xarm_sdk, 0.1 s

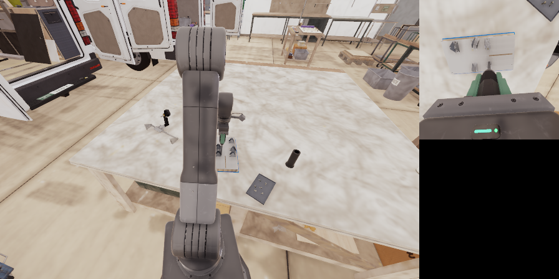R 526 -161 158, 0 0 -100, -99 17 0, 32. Base. Camera -86 -11 736, 73 -10 -68, -13 -99 0
arm.set_servo_cartesian([525.8, -161.5, 158.2, -179.9, -0.1, -99.9])
arm.set_gripper_position(250)
base.move(0.0, 0.0, 0.0)

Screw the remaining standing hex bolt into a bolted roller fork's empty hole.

arm.set_servo_cartesian([525.8, -160.7, 155.1, -180.1, -0.2, -100.0])
arm.set_gripper_position(176)
base.move(0.1, 0.1, 0.0)
